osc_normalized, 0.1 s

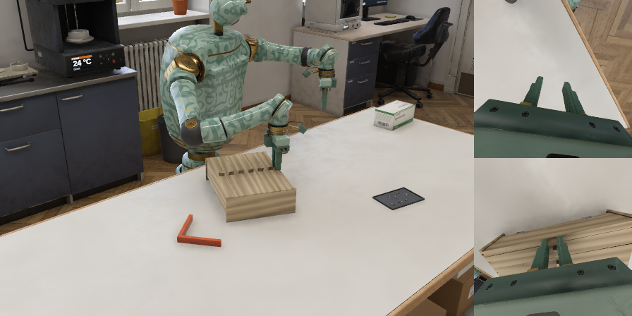R 505 -283 104, -1 -1 -100, 71 -71 0, 17. L 472 251 167, 0 0 -100, -35 94 0, 39. Base. Camera 1163 -1705 834, -45 79 -41, 87 50 0

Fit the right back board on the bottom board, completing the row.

[0.000, 0.000, 0.000, 0.002, 0.004, -0.001, 0.42, 0.000, 0.000, 0.000, 0.000, 0.000, 0.000, 0.28, 0.000, 0.000, 0.000]
